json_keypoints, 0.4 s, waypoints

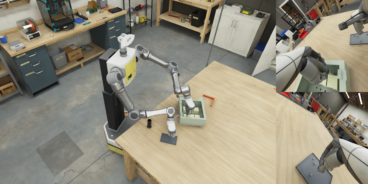R 668 -284 66, 3 -10 -99, 45 -89 10, 0, tips 19 45 122, 20 57 123, 7 48 69, -11 46 61. L 732 -16 145, -3 7 -100, -82 57 7, 21, tips 16 -31 133, 27 -68 134, 7 -69 134, -11 -46 61. Base. Camera 844 -1337 1554, -32 66 -68, 91 42 -1
{"right": {"points": [664.6, -272.1, 185.3, 663.6, -275.1, 64.9, 672.7, -292.8, 66.9], "thumb": [18.7, 44.7, 122.2], "index": [19.8, 56.7, 122.8], "middle": [7.3, 48.3, 68.8], "ring": [-11.2, 45.9, 60.8]}, "left": {"points": [735.6, -25.0, 264.6, 714.7, -4.1, 146.4, 748.4, -28.0, 143.5], "thumb": [15.5, -31.3, 132.9], "index": [27.4, -68.4, 134.2], "middle": [7.1, -69.5, 133.7], "ring": [-11.3, -46.4, 60.6]}, "base": [0.0, 0.0, 0.000]}

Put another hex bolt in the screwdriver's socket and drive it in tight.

{"right": {"points": [686.1, -233.4, 207.4, 695.0, -264.2, 91.3, 710.1, -275.8, 97.3], "thumb": [18.7, 48.2, 120.6], "index": [20.6, 52.1, 120.1], "middle": [7.2, 48.4, 68.8], "ring": [-11.1, 46.0, 60.7]}, "left": {"points": [735.8, -27.2, 305.6, 720.9, -10.4, 187.0, 742.5, -25.5, 185.1], "thumb": [9.5, -65.3, 118.9], "index": [23.4, -53.3, 128.3], "middle": [6.3, -53.4, 126.7], "ring": [-10.9, -45.6, 60.6]}, "base": [0.1, -0.1, 0.001]}
